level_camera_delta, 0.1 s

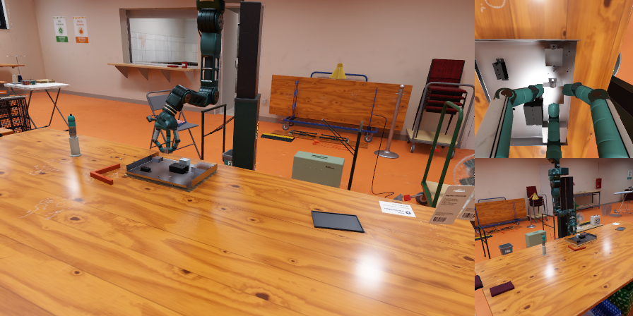R -287 408 1232, 0 100 1, 80 0 60, 27, tips 0 -25 151, 19 11 151, -16 9 149. Base. Camera 494, 2 34 94, 100 -5 0

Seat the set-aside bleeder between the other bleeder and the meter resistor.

R501511501500500500485t500507498i489493495m505499498 B500500500
